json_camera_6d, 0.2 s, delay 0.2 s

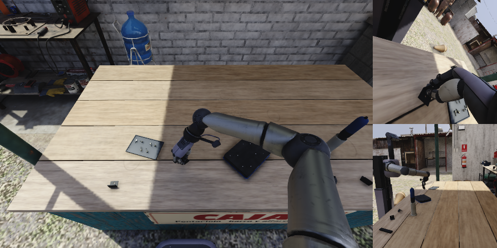R -15 146 640, 0 64 77, -81 45 -38, 0, tips 13 33 104, 20 43 105, 6 44 105, -9 36 47. Base. Head 0 50. Camera 639, 0 -64 -77
{"arm": {"position": [-0.015, 0.146, 0.640], "rotation": [0.589, 0.617, -0.521, -0.808, 0.453, -0.376], "gripper": 0.000, "thumb": [0.013, 0.033, 0.104], "index": [0.020, 0.043, 0.105], "middle": [0.006, 0.044, 0.105], "ring": [-0.009, 0.036, 0.047]}, "base": [0.000, 0.000, 0.000], "head": [-0.001, 0.871]}

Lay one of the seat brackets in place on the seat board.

{"arm": {"position": [0.037, 0.143, 0.637], "rotation": [0.300, 0.733, -0.610, -0.954, 0.223, -0.201], "gripper": 0.000, "thumb": [0.014, 0.044, 0.100], "index": [0.019, 0.038, 0.103], "middle": [0.005, 0.039, 0.102], "ring": [-0.009, 0.035, 0.047]}, "base": [0.000, 0.000, -0.001], "head": [0.000, 0.871]}
